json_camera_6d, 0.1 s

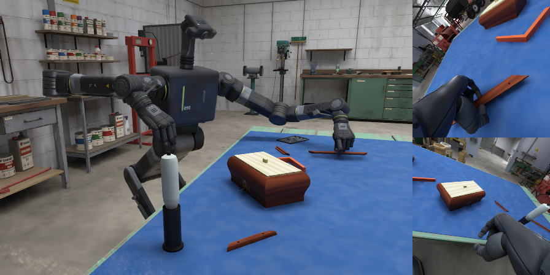R -122 21 997, 17 89 42, 77 15 -62, 7, tips 15 31 124, 15 63 126, 6 43 74, -10 40 66, -21 39 59. L 563 75 1321, 0 98 18, 19 -18 97, 8, tips 18 -31 106, 18 -62 108, 6 -45 62, -10 -43 56, -22 -42 51. Base. Camera 401, -1 -97 -24
{"right": {"position": [-0.122, 0.021, 0.997], "rotation": [0.616, -0.428, 0.662, 0.770, 0.148, -0.621], "gripper": 0.007, "thumb": [0.015, 0.031, 0.124], "index": [0.015, 0.063, 0.126], "middle": [0.006, 0.043, 0.074], "ring": [-0.010, 0.040, 0.066], "little": [-0.021, 0.039, 0.059]}, "left": {"position": [0.563, 0.075, 1.321], "rotation": [-0.982, -0.030, 0.185, 0.187, -0.179, 0.966], "gripper": 0.008, "thumb": [0.018, -0.031, 0.106], "index": [0.018, -0.062, 0.108], "middle": [0.006, -0.045, 0.062], "ring": [-0.010, -0.043, 0.056], "little": [-0.022, -0.042, 0.051]}, "base": [0.000, 0.000, 0.000]}

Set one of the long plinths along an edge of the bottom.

{"right": {"position": [-0.122, 0.021, 0.997], "rotation": [0.616, -0.428, 0.661, 0.769, 0.147, -0.621], "gripper": 0.007, "thumb": [0.016, 0.031, 0.124], "index": [0.015, 0.063, 0.126], "middle": [0.006, 0.043, 0.074], "ring": [-0.010, 0.040, 0.065], "little": [-0.021, 0.039, 0.060]}, "left": {"position": [0.563, 0.055, 1.317], "rotation": [-0.982, -0.030, 0.184, 0.187, -0.179, 0.966], "gripper": 0.000, "thumb": [0.018, -0.033, 0.105], "index": [0.019, -0.056, 0.105], "middle": [0.006, -0.045, 0.063], "ring": [-0.010, -0.043, 0.056], "little": [-0.021, -0.042, 0.051]}, "base": [0.000, 0.000, 0.000]}
